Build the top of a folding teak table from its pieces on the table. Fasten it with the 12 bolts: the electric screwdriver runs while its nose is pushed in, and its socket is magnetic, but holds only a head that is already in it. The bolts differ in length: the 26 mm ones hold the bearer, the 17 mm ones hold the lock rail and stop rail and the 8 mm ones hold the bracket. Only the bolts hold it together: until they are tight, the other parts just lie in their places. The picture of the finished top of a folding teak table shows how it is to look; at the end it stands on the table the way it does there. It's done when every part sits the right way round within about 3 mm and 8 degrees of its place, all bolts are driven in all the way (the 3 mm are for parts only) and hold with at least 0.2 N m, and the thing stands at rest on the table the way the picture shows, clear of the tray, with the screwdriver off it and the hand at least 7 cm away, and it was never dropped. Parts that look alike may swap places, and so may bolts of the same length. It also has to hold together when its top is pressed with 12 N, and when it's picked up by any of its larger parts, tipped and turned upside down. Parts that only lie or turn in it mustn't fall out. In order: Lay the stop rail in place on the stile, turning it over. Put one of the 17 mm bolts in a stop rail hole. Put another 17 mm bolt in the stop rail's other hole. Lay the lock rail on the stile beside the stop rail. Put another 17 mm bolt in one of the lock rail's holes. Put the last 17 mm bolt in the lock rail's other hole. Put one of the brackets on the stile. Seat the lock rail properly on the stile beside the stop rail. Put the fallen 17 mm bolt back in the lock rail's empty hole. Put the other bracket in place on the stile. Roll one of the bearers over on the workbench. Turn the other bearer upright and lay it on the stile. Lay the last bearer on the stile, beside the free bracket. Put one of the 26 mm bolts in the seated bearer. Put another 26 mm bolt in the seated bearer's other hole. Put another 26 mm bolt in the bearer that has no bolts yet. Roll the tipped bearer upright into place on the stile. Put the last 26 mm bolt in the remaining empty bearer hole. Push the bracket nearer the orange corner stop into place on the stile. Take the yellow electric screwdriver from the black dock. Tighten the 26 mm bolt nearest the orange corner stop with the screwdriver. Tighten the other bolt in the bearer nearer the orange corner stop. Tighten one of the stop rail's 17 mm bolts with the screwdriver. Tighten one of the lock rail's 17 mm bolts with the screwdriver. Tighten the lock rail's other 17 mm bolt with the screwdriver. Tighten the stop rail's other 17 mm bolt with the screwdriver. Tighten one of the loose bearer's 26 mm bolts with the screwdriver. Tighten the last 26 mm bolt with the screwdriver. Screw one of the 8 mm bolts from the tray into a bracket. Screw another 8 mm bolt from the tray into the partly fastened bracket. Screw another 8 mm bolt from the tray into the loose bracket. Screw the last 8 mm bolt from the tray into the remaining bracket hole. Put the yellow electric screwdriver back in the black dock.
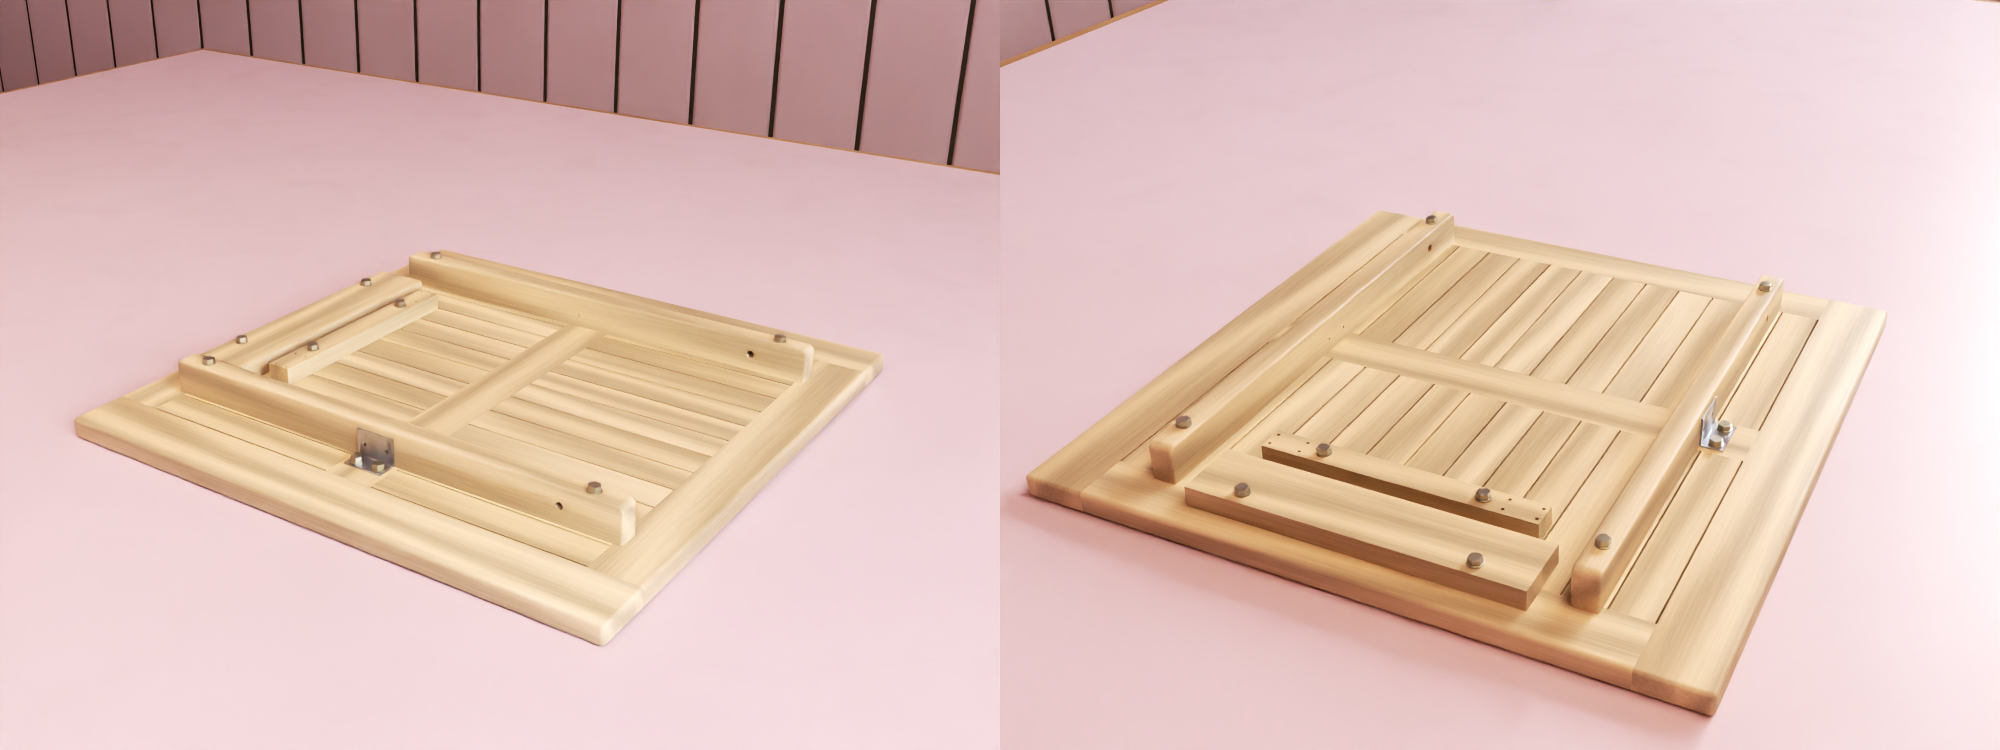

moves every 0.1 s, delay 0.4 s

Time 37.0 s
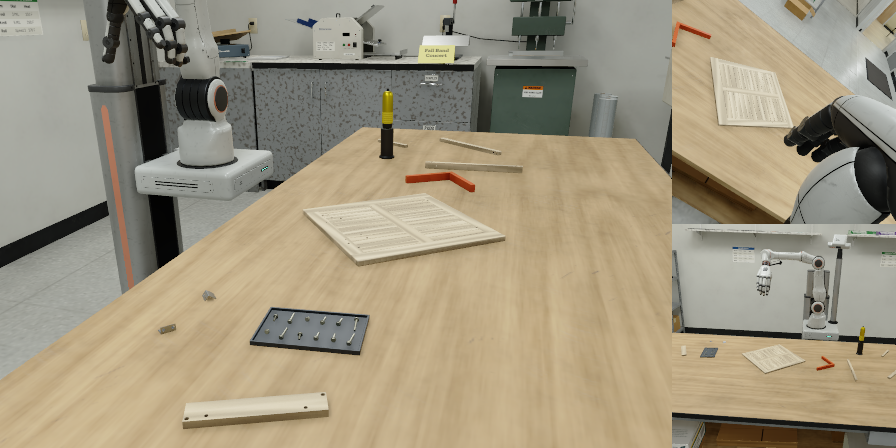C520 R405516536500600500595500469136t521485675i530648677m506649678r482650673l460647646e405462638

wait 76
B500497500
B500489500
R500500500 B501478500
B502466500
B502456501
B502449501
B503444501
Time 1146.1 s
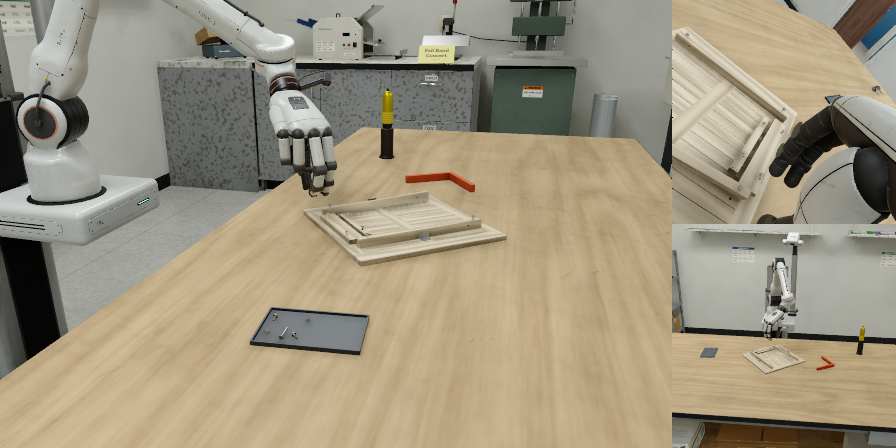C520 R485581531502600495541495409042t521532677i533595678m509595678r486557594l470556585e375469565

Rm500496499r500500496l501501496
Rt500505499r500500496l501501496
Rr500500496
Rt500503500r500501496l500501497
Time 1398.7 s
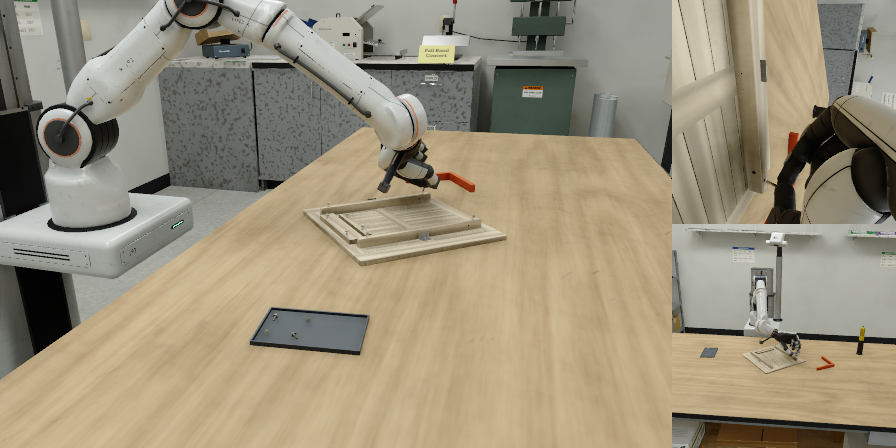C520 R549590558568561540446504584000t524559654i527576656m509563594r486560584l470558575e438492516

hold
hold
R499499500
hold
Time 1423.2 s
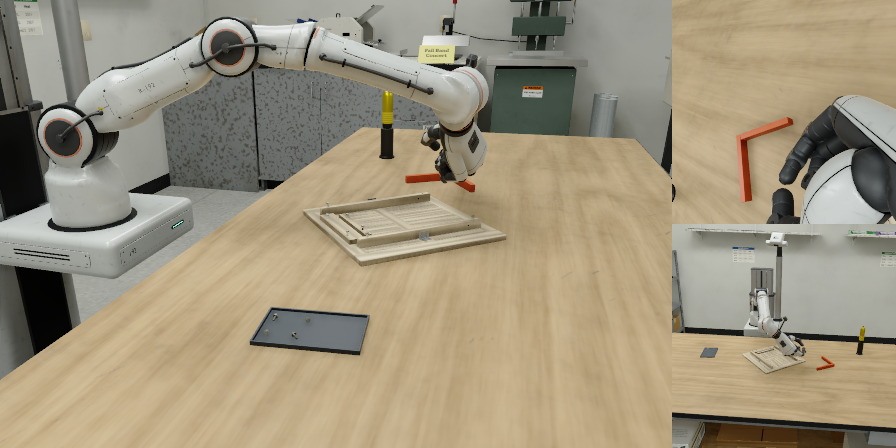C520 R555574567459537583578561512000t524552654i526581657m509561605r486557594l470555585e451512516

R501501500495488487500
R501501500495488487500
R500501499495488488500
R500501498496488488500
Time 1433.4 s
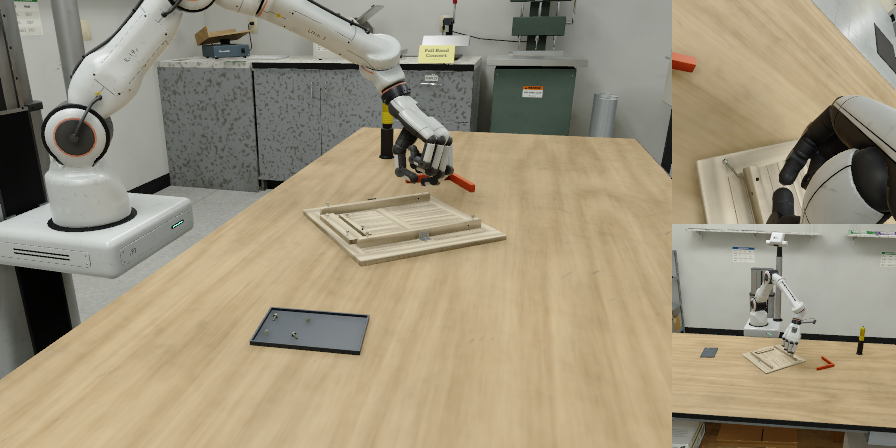C520 R543589552485599493588510453000t524553654i526581657m509561605r486557594l470555585e428484540

R498500503501503495500
hold
hold
hold
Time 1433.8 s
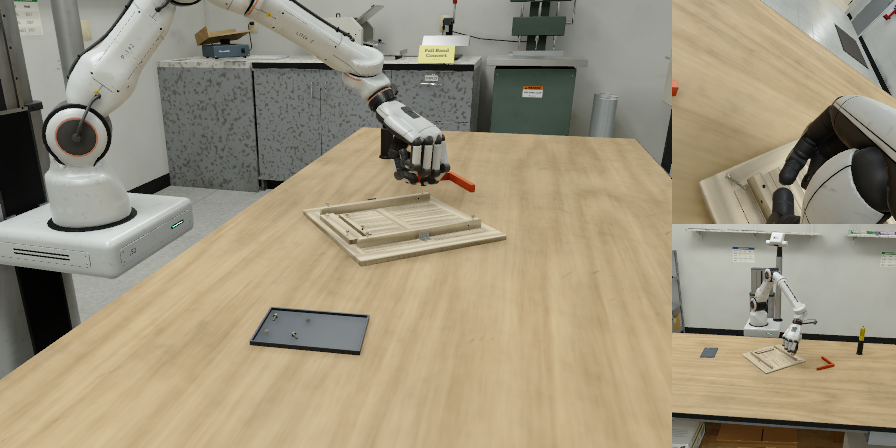C520 R543590555501600496582497442000t524553654i526581657m509561605r486557594l470555585e424481542

hold
R499499499
hold
hold
hold
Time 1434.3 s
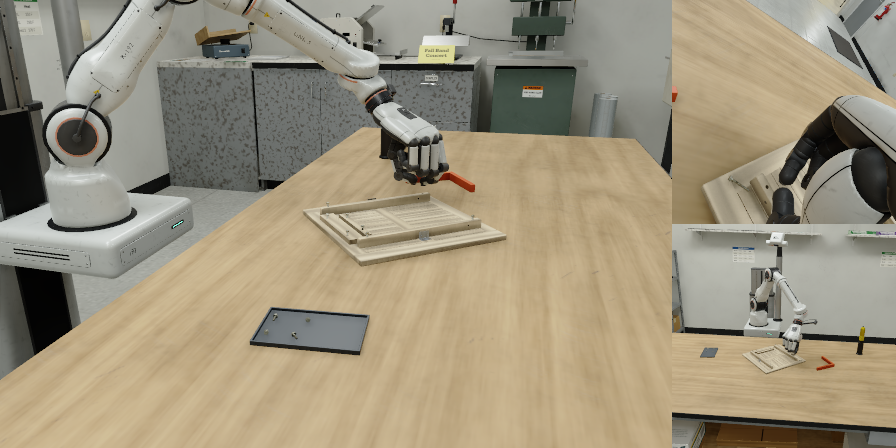C520 R543590555504600497580495441000t524553654i526581657m509561605r486557594l470555585e423481542

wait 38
R499499500500501500500
hold
hold
hold
hold
hold
hold
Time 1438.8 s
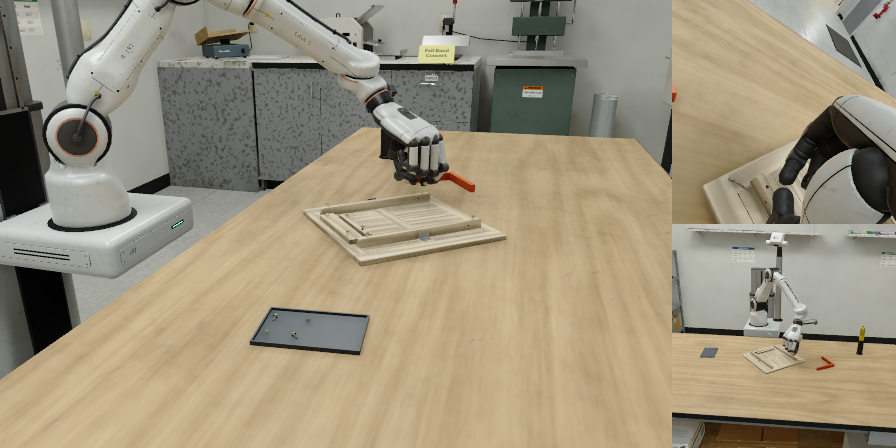C520 R543591555504600496580495440000t524553654i526581657m509561605r486557594l470555585e424481542

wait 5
R502502504
R507506510500500499500
R510509515
R511510517
R509509513
R505509508
R502508504
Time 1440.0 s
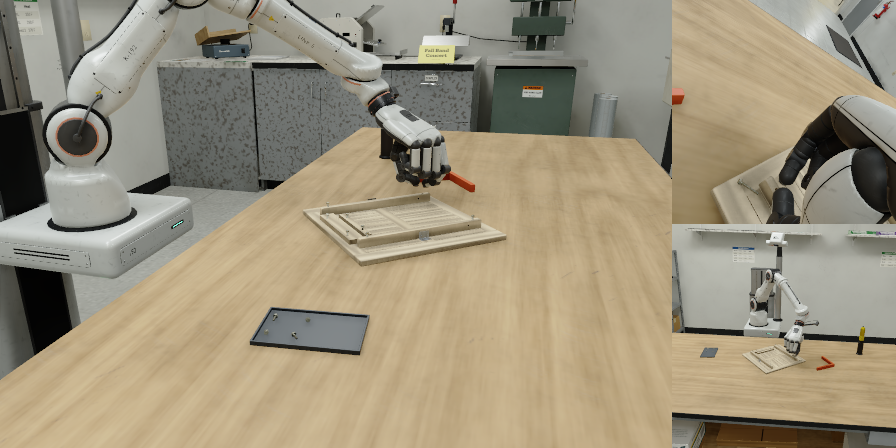C520 R545593558505600496580494440000t524553654i526581657m509561605r486557594l470555585e425483543

R500507501
R499505499
R499501499
hold
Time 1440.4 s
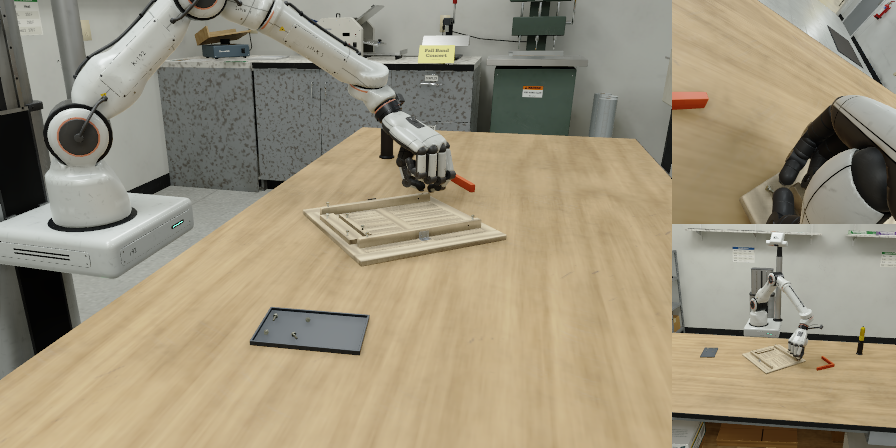C520 R549597563504600496580494440000t524553654i526581657m509561605r486557594l470555585e430488547

hold
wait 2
R499500500
R499501500
R499502500
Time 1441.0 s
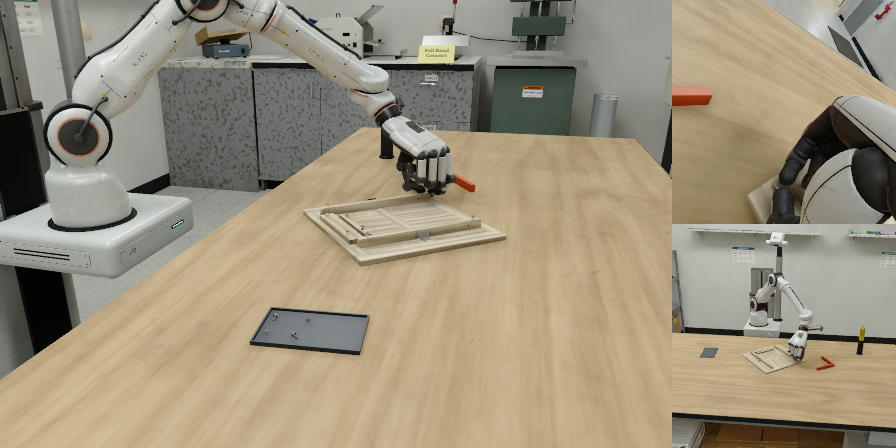C520 R549599564505600496580494440000t524553654i526581657m509561605r486557594l470555585e431489547

R499502500
R499502500
R499502499t500499500
hold
hold
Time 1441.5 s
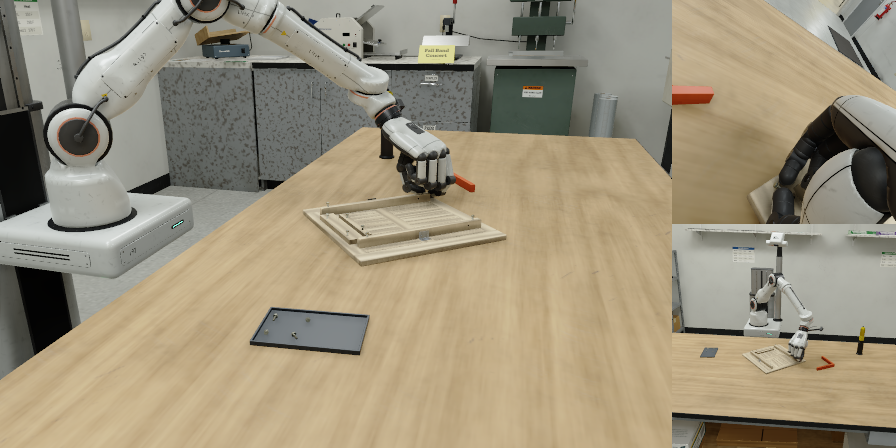C520 R549600564505600496580494440000t524553654i526581657m509561605r486557594l470555585e431489548

Rt500504501i500496501
hold
R498502500i500496501
R498502500t500504500i500497500
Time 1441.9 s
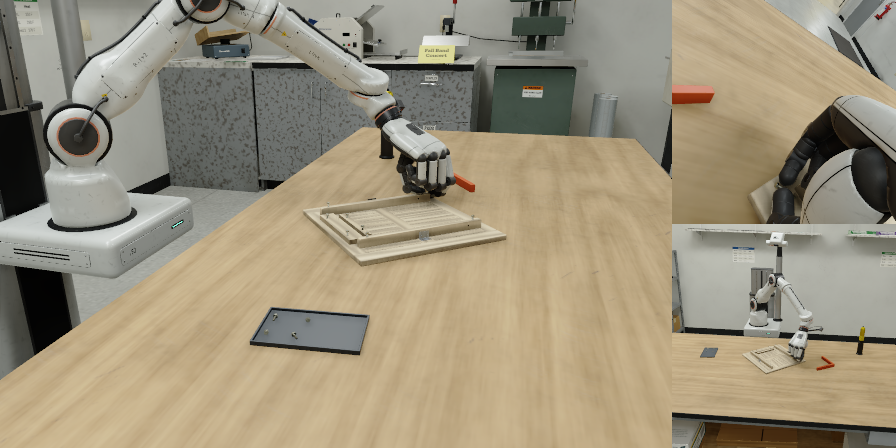C520 R549601564505600496580494440000t524553654i526580656m509561605r486557594l470555585e432490548

Rt500501499i500498499m500500499r500500499l500500499
Rt501503498i501497498m500500496r500500496l501500496
Rm500499495
Rm500500495r500500496l501501496
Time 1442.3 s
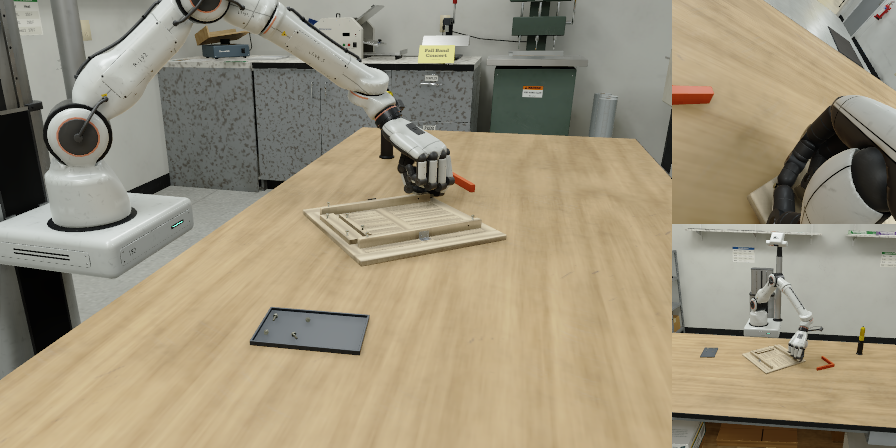C520 R549600564505600497580494440000t524557655i526576657m509562605r486557594l470555585e432490548

Rm500500495r500500496l501501496
Rr500500496
Rm500500496r500501496l500501497
R498499499i500498500m500500496r500501496l500501497
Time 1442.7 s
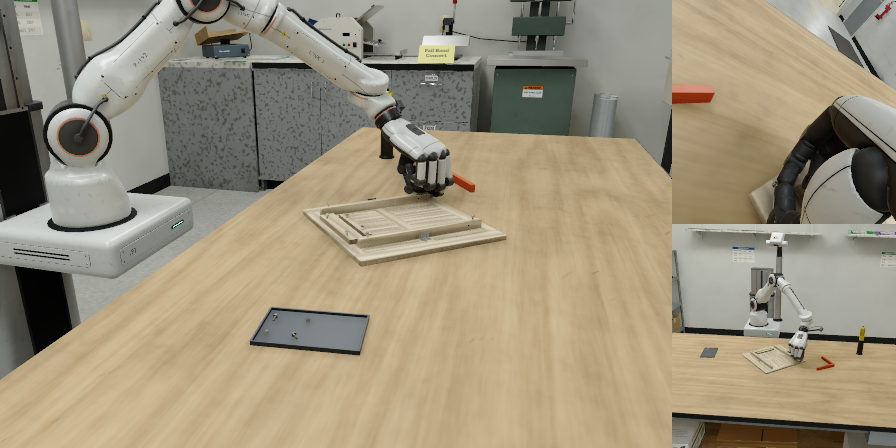C520 R549601564505600497580494440000t525558653i527574655m509562602r486557591l470555582e432490548

R498497499
R499491499m500501497r500502498l499501498
R500486500i500499500m500501499
R499483500
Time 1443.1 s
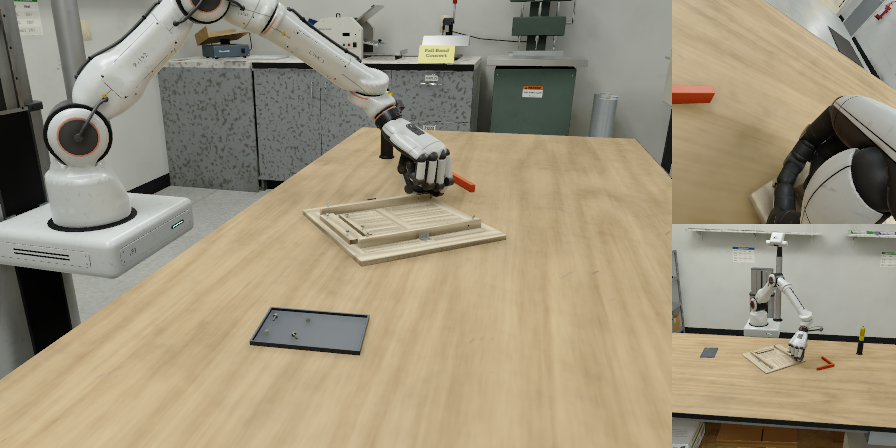C520 R549601564505600497580494440000t525558653i527574655m509562596r486557586l470557577e432490548

R499484499m500500501l500500501
R499490499
hold
hold
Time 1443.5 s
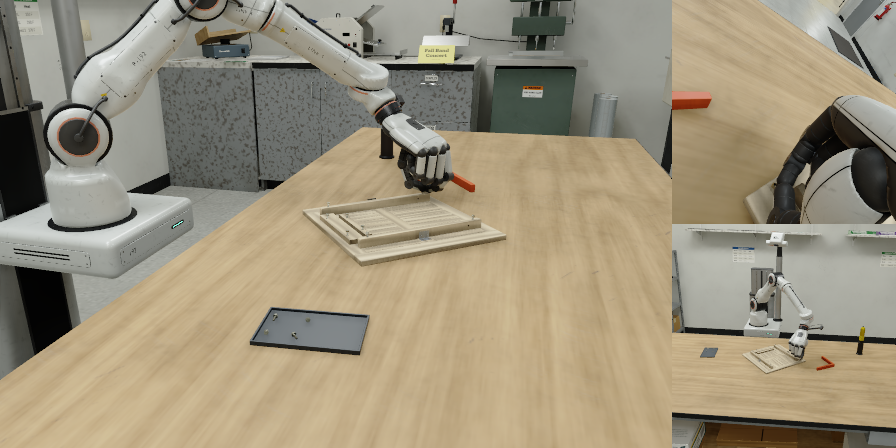C520 R549597564505600497580494440000t525558654i527573656m509563593r486559583l469558575e431489547

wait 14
R499498499
R498495497500499502500
R495491493501498504500
R492485487501497507500
R489480481501496510500
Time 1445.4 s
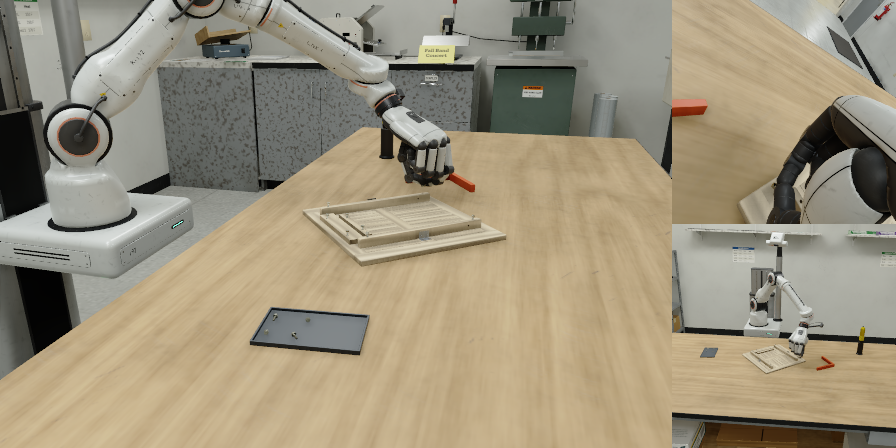C520 R549594564505600496580494440000t525558654i527573656m509563594r486559583l470558576e429487547

R486478476501494513500
R483477472502492515500
R481479470504491515500
R480481468505490514500
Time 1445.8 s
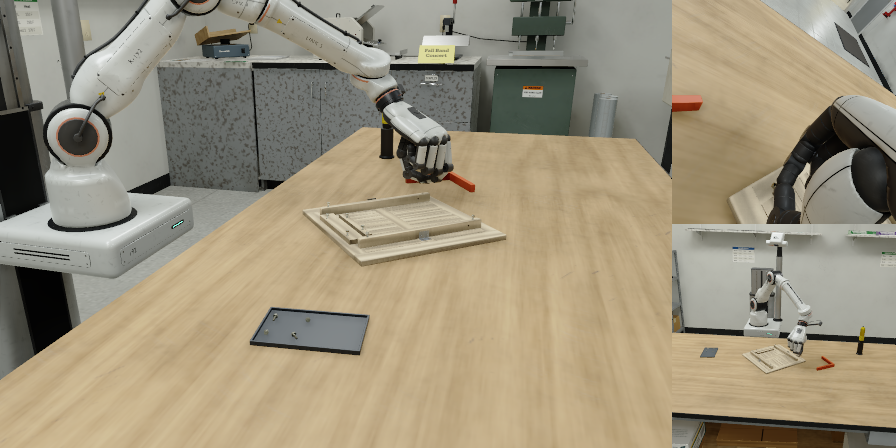C520 R547591561499600497582499442000t525558654i527573656m509563594r486559583l470558576e428486545

R478484466507489513500
R477487466508488512500
R476489463509488509500
R474491461510488507500
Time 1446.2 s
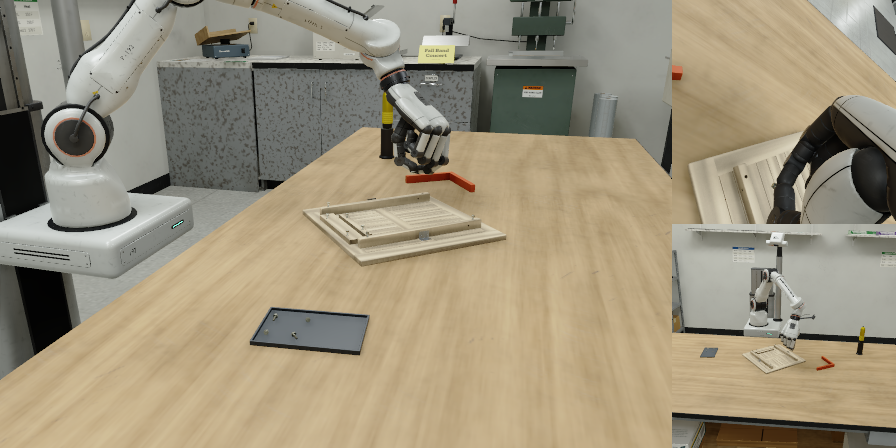C520 R539582550479598499586518452000t525558654i527573656m509563594r486559583l470558576e426482537

R473494460510487504500
R472497461510487502500
R471500460510488499500
R470502459509489496500
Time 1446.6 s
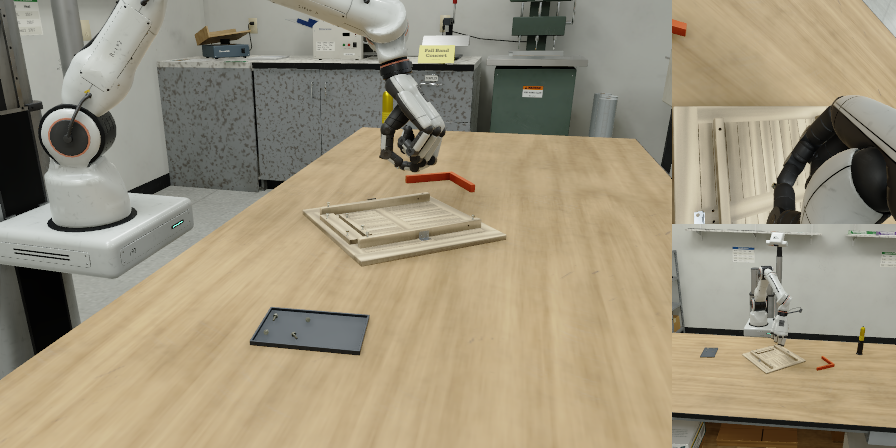C520 R529576535463593504588537471000t525558654i527573656m509563594r486559583l470558576e422477528

R470505460508489494500
R470508461506490492500
R470512462504492490500
R470514463502493489500
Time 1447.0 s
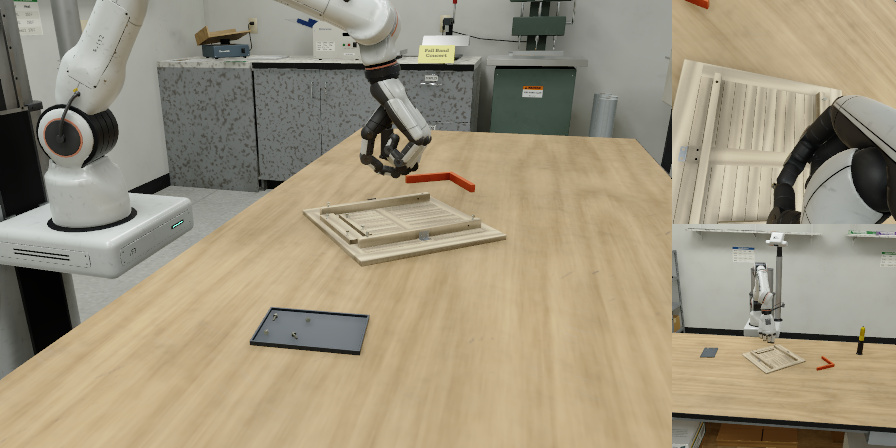C520 R517575519459591510591541495000t525558654i527573656m509563594r486559583l470558576e413472519

R470517465500494489500
R470520466498495488500
R472523467496495488500
R474525469495496489500
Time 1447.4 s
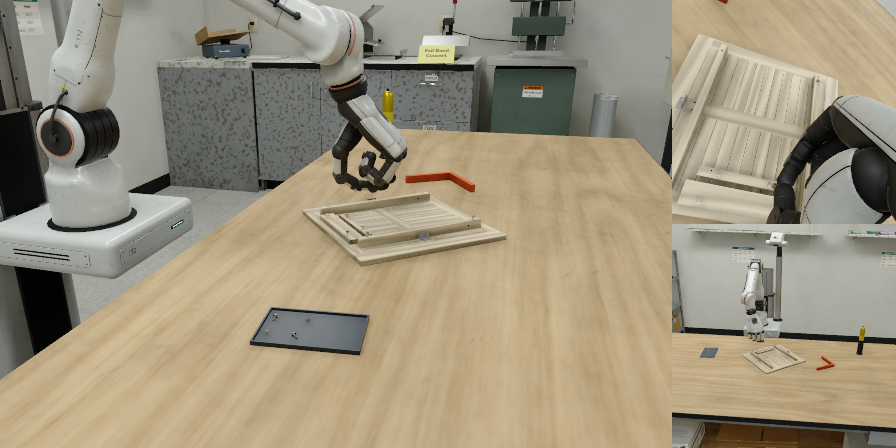C520 R504579502469594513595529513000t525558654i527573656m509563594r486559583l470558576e402468514

R477524474495498491500
R480523479495499493500
R486518485495499495500
R491512491496499497500
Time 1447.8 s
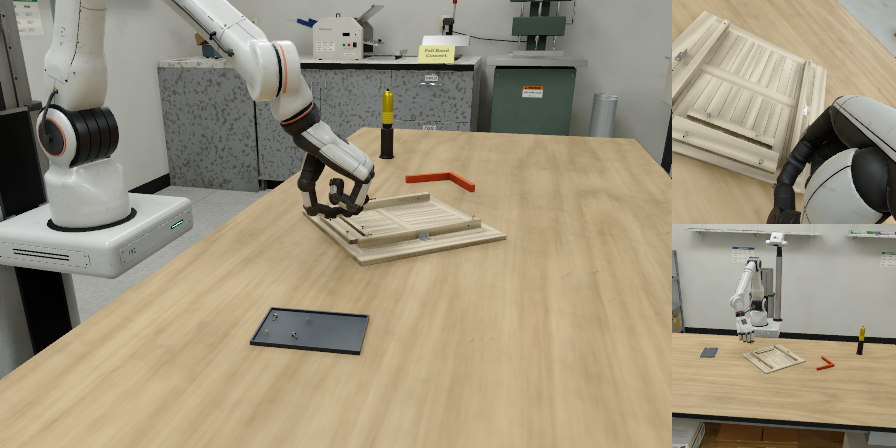C520 R493588487486599509597512521000t525558654i527573656m509563594r486559583l470558576e394466511

R496505496
hold
hold
hold
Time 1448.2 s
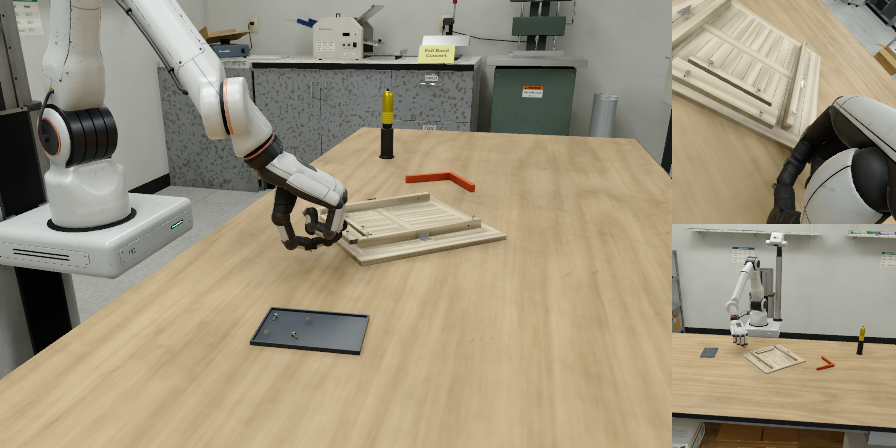C520 R485597477498600502597502522000t525558654i527573656m509563594r486559583l470558576e392466509

R499499500500500499500
hold
R499502500
R500506500
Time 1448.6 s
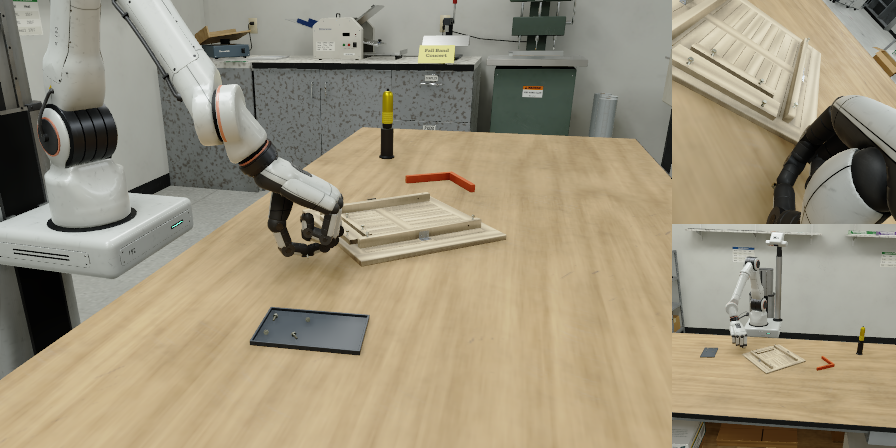C520 R484599476499600501597501523000t525558654i527573656m509563594r486559583l470558576e392466509

R500509500
R500507500
R499504500
hold
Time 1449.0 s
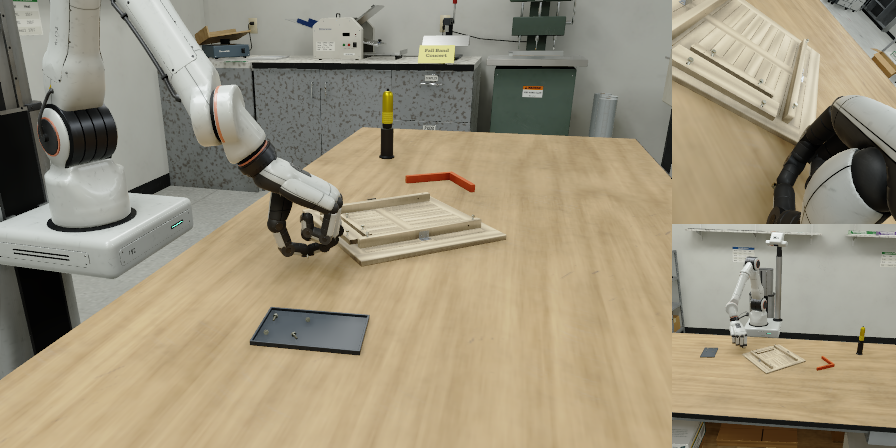C520 R484599476500600500597500523000t525558654i527573656m509563594r486559583l470558576e392466509

hold
hold
hold
hold
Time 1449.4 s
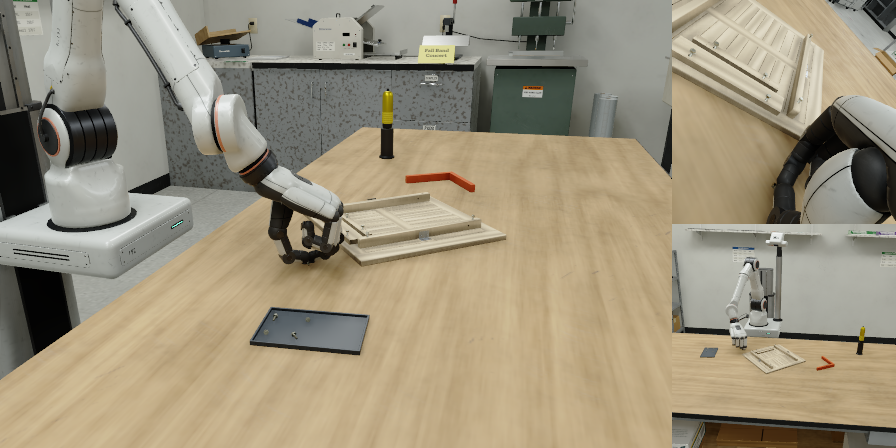C520 R484602476499600501597500523000t525558654i527573656m509563594r486559583l470558576e394466507

Rt500501500i500501500m500500504r500499503l501499502
Rt500499501i500502501m500499507r500498507l501498505
Rt500495501i499505501m500500508r500499507l500498506
Ri499506501m500500507r500499506l500499505
Rm500500503r500499504l500500504
Rm500500503l500500502
Rr500500502
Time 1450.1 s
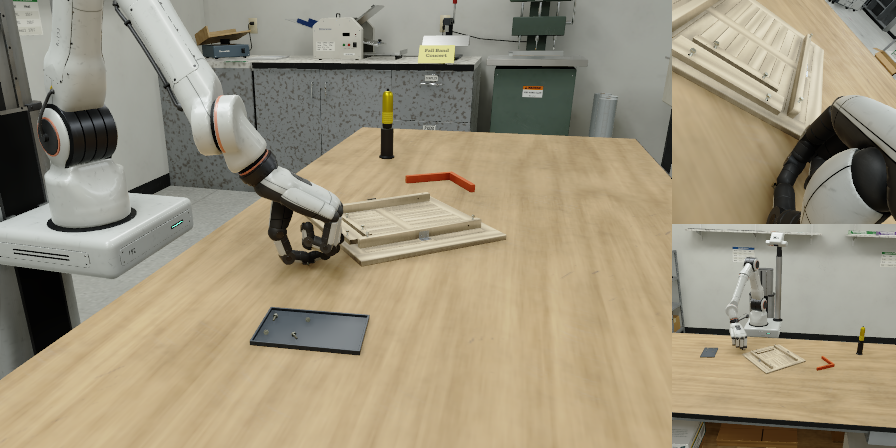C520 R484602476500600501597500523000t525558654i527574656m509562597r486558586l470557578e394466507

Rl500500501
hold
hold
hold
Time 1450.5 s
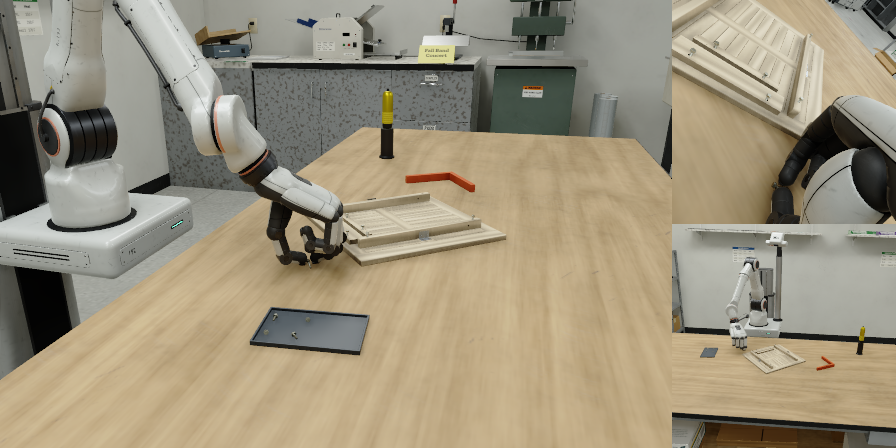C520 R484602476500600501597500523000t525553655i526580657m509562603r486557592l470556584e394466507

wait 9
R500498501
R500495501501500500500
R500492500502501501500
R500489499504503502500
R500487500507504504500
R500487500510506506500
R500489499512508507500
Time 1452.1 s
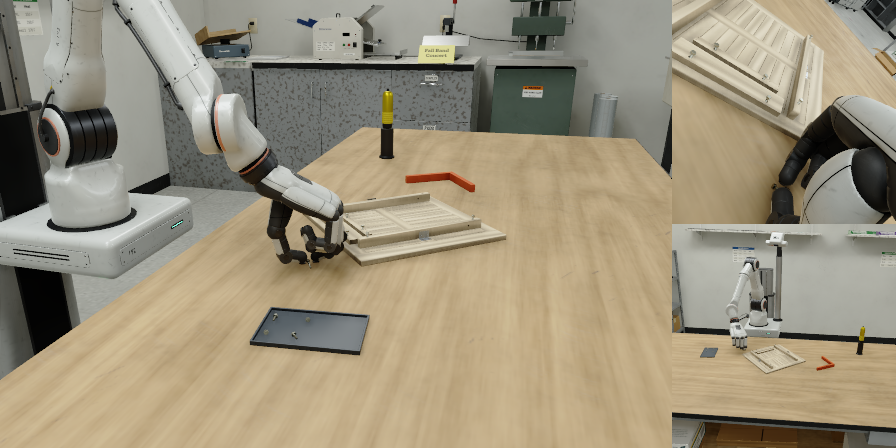C520 R484602476500600501597500523000t525553655i526580657m509562605r486557594l470556585e393466507

R500491499513509509500
R500492499513509510500
R501493499512509510500
R501495500511509511500
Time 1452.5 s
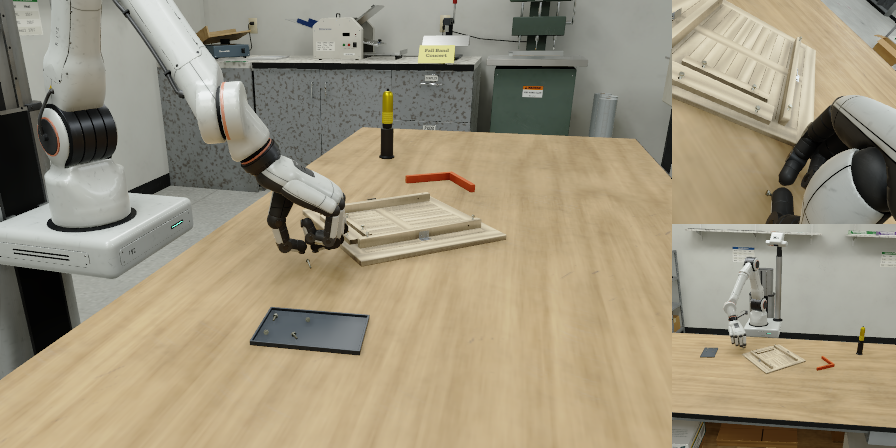C520 R484597477494599511598504517000t525553655i526580657m509562605r486557594l470556585e393466507

R500495500510510511500
R500495500509510511500
R500495500508510512500
R501496500508510513500
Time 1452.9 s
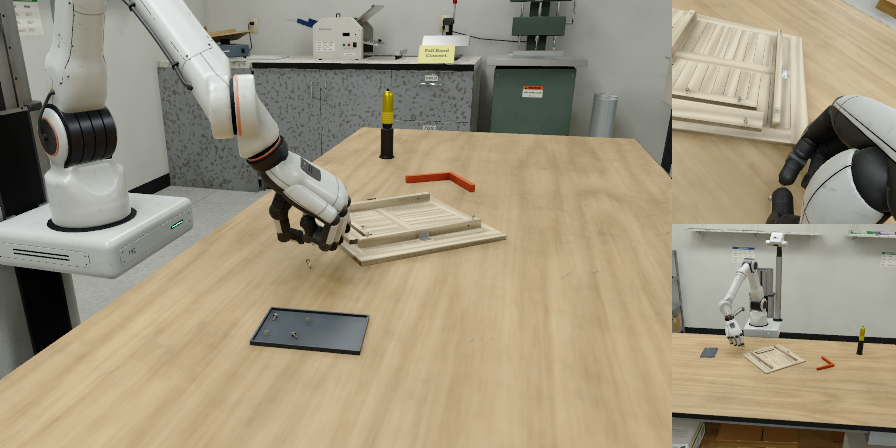C520 R484593477484594532599515505000t525553655i526580657m509562605r486557594l470556585e397468503

R501497501507510513500
R500497501506510513500
R500497501505510513500
R500497501504511513500
